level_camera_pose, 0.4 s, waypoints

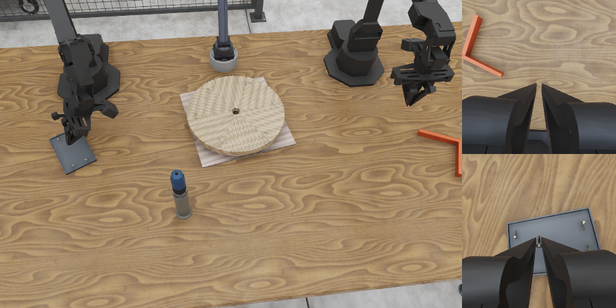R -451 928 643, -36 87 -34, -47 14 87, 6. L 505 787 692, 2 100 -10, -99 1 -10, 6. Camera 1744, 2 84 55, 100 -2 0
R387732411464587466453514587006 L626697423502600490401501490006

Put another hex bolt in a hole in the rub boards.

R415726403485590460482537591000 L626697423502600491401501490006
